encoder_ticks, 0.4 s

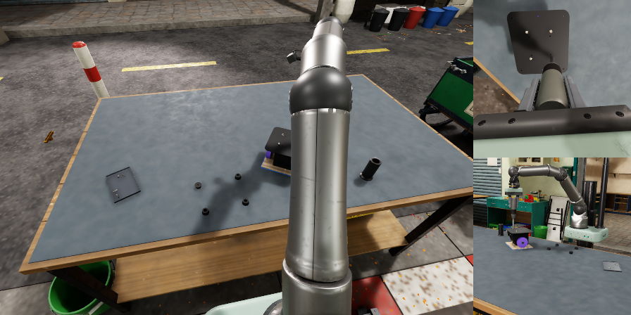R joints 9 40 -25 58 16 84 90, 625 -233 274, 1 0 -100, 87 -50 1, 36. Torso joints 441. Base. Camera 12 136 694, 69 -13 -71, -18 -98 0
2150,2509,1762,2712,2229,3003,3067,36,441,0,0,2048

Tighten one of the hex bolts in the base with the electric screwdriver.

2151,2509,1764,2718,2231,2997,3065,0,440,0,0,2048
